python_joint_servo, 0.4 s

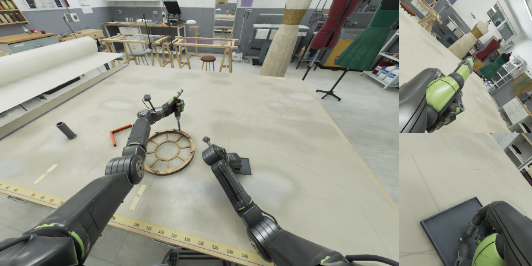R joints 20 -2 -31 95 -36 -114 83, 458 -152 764, 3 -7 -100, 39 -92 7, 4, tips 17 33 106, 18 61 108, 7 43 74, -10 40 66, -21 39 60. L joints 55 1 9 35 83 -62 -4, 700 59 974, -5 -100 -4, -100 5 -5, 0, tips 65 -95 79, 23 -33 64, 5 -30 63, -11 -29 64, -28 -44 75. Torso joints 394. Base. Head 0 45. Camera 104 1 1365, 70 0 -71, 0 -100 0
right.servo_j([0.341, -0.028, -0.540, 1.657, -0.620, -1.981, 1.440])
right.gripper.move(0.004)
right.move_thumb(0.017, 0.033, 0.106)
right.move_index(0.018, 0.061, 0.108)
right.move_middle(0.007, 0.043, 0.074)
right.move_ring(-0.010, 0.040, 0.066)
right.move_little(-0.021, 0.039, 0.060)
left.servo_j([0.965, 0.021, 0.164, 0.605, 1.444, -1.079, -0.070])
left.gripper.move(0.000)
left.move_thumb(0.065, -0.095, 0.079)
left.move_index(0.023, -0.033, 0.064)
left.move_middle(0.005, -0.030, 0.063)
left.move_ring(-0.011, -0.029, 0.064)
left.move_little(-0.028, -0.044, 0.075)
torso.move(0.394)
base.move(0.000, 0.000, 0.000)
head.move(0.001, 0.787)

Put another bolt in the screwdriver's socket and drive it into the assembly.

right.servo_j([0.336, -0.030, -0.540, 1.642, -0.620, -1.965, 1.451])
left.servo_j([0.965, 0.022, 0.167, 0.597, 1.446, -1.080, -0.077])
left.move_thumb(0.064, -0.096, 0.079)
left.move_index(0.022, -0.036, 0.061)
left.move_middle(0.005, -0.034, 0.057)
left.move_ring(-0.012, -0.033, 0.058)
left.move_little(-0.029, -0.045, 0.074)
